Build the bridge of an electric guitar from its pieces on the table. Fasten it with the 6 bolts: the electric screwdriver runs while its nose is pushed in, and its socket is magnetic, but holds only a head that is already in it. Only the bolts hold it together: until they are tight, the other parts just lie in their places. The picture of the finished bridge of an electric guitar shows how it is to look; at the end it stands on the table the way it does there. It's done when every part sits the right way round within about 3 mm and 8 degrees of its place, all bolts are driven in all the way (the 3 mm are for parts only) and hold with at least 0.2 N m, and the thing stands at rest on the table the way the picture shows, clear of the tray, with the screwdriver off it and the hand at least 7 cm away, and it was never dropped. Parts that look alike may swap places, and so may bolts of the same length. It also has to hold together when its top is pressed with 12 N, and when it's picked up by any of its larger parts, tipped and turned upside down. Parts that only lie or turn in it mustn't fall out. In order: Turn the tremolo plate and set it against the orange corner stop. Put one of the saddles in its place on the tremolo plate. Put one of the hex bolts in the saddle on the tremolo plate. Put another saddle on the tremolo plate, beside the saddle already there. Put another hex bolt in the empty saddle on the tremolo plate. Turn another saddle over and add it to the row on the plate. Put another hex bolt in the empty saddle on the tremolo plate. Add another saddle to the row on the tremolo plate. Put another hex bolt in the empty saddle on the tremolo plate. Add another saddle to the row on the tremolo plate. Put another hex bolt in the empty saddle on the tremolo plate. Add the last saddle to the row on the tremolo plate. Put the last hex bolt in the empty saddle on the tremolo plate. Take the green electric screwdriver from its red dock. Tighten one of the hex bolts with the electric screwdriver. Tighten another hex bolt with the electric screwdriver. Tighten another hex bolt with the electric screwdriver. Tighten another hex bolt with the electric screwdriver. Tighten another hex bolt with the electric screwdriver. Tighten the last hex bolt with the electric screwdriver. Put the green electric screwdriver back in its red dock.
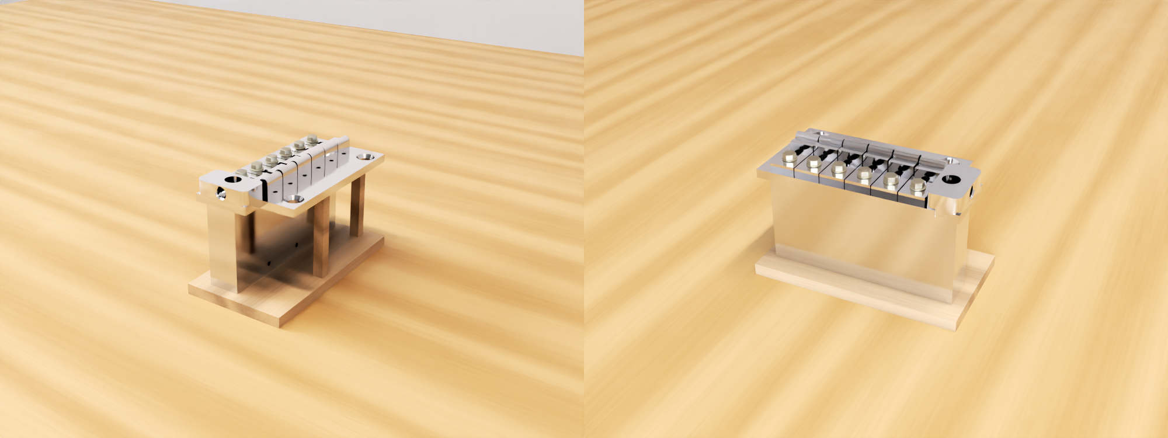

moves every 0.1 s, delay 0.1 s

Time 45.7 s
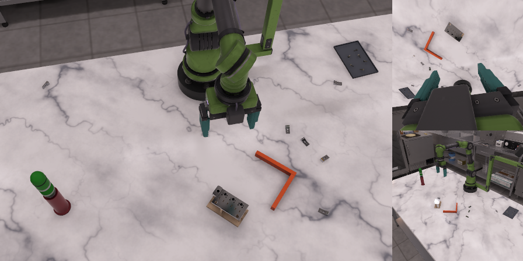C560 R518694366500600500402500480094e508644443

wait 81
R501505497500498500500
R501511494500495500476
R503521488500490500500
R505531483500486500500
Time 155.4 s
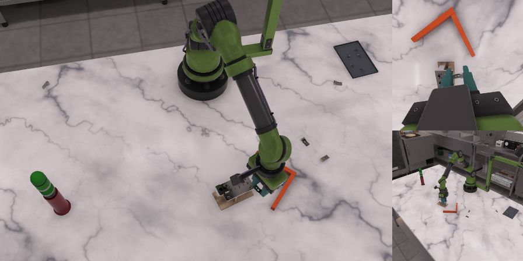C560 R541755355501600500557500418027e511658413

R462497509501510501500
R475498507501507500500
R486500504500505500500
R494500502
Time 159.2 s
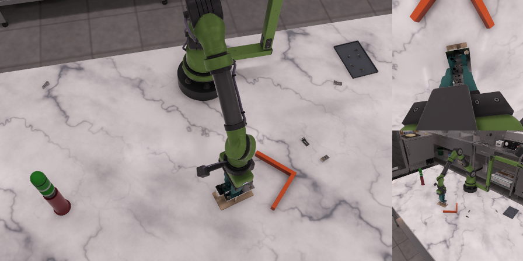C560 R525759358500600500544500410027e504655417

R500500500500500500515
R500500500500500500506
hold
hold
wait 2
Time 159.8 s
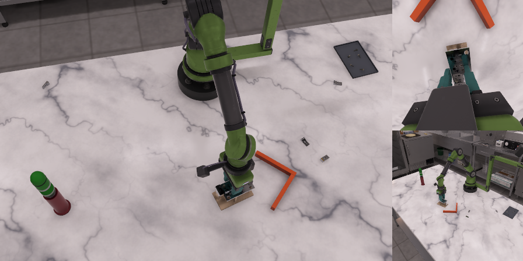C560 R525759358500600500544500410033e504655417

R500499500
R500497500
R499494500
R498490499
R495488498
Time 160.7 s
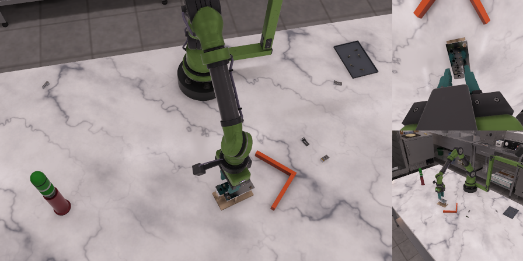C560 R522753357500600500544500410033e503653419

R498499499
hold
hold
hold
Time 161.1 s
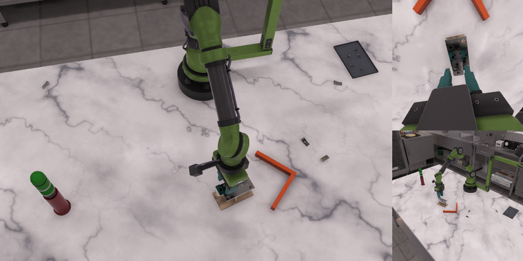C560 R521753356500600500544500410033e503653419

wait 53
R504499504500498500500
R510499509500495501500
R519499516499490501500
R526498522499485501493
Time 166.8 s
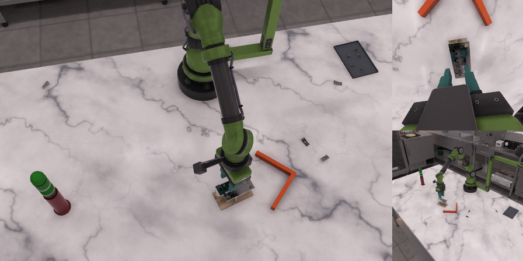C560 R524752359500600500549500413033e503653420

R533497529499481501500
R538497535499478502500
R540497537499477502500
R540496537499477501500
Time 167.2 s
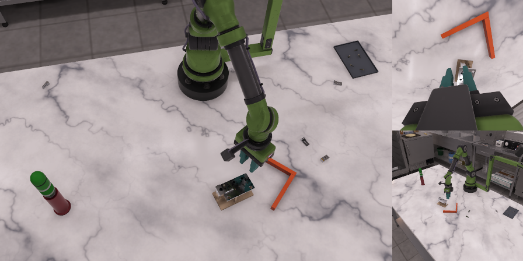C560 R536751370498600498569500428026e507649428

R540497537499477501500
R541499538498477501500
R541499538498477501500
R541499537499477500500
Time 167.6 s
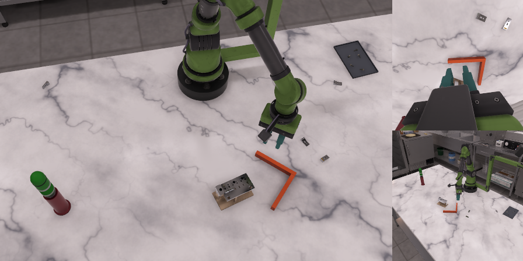C560 R556750389497600494592500460026e512646435

R542500535499477500500
R542501534498477500500
R542501535498477500500
R542502536498477500500
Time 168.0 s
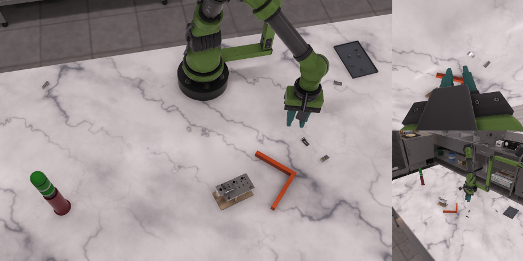C560 R574750405499600490600500494026e517646437

R542504537498477499500
R542505538498477499500
R541507537498477499500
R541508537499477499500
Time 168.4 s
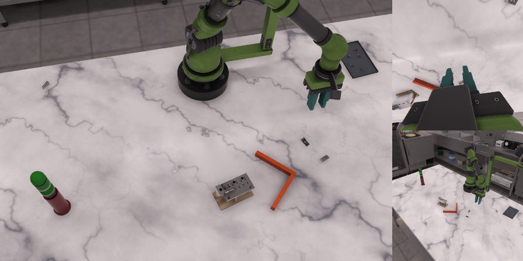C560 R592752421503599487596500529026e525649435

R541508537499478499500
R541508538498478499500
R542508537498477498500
R542508536499477498500
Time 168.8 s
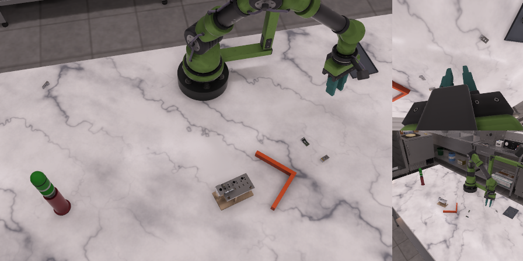C560 R609756438509599487580501559026e539655433

R541509536499477498500
R541510537499477498500
R541512536499477497500
R541513535499478497500
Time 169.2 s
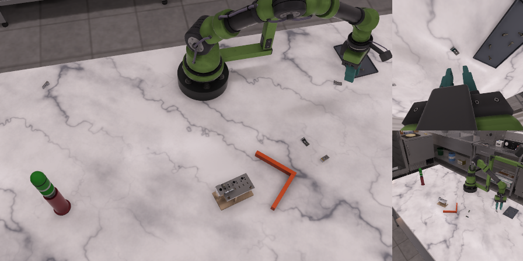C560 R627760455515598490555500583026e554664435

R536511531499480498500
R530509527500483498500
R523506519500487498500e516521501
R516503512500492498500e511518496
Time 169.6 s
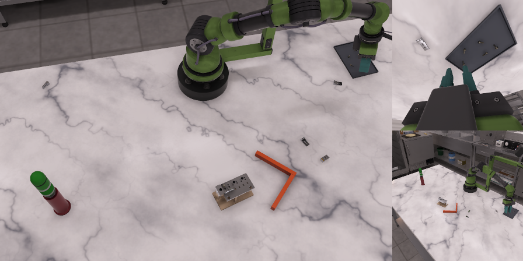C560 R641765468520598494530500596026e566675440

R508501505500496499500
hold
hold
R500500499
hold
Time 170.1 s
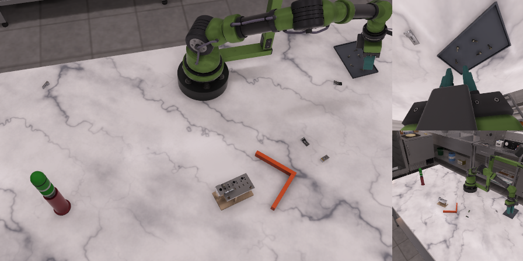C560 R644765470521598495524500597026e569679439

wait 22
R501501500500500500485
R501503500
R501506500
R502509499
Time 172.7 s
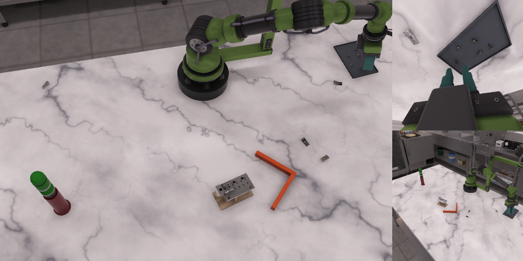C560 R644766470521598495524500597019e569680439

R502510499500501500500
R501510500
R501509501
R501507500e502507496
